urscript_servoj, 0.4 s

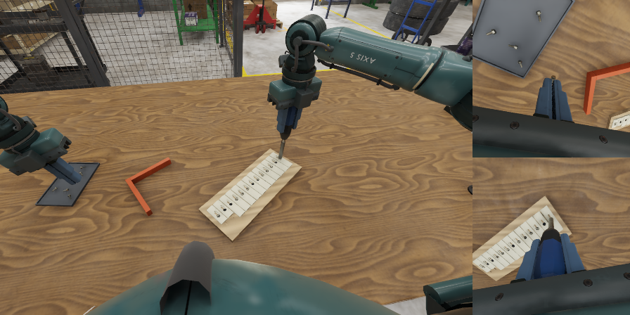R joints 91 41 -85 88 -90 96 -148, 515 -217 142, -1 0 -100, 25 -97 0, 28. L joints 91 61 -100 85 -73 77 32, 489 329 70, -4 -27 -96, 20 -95 26, 2. Torso joints 304. Base. Camera 108 -14 472, 68 -12 -72, -17 -99 0
servoj([1.5804, 0.7206, -1.4891, 1.5288, -1.5668, 1.6680, -2.5858]) # right
rq_move(189) # right
servoj([1.5799, 1.0562, -1.7378, 1.4819, -1.2784, 1.3497, 0.5603]) # left
rq_move(251) # left
set_torso([0.304])
set_base([0.000, 0.000, 0.0000])

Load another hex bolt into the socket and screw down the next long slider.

servoj([1.5746, 0.7242, -1.4892, 1.5249, -1.5685, 1.6592, -2.5933]) # right
rq_move(255) # right
servoj([1.5101, 1.1109, -1.6747, 1.5959, -1.1815, 1.2906, 0.1488]) # left
rq_move(254) # left
set_torso([0.306])
set_base([0.000, 0.000, 0.0001])
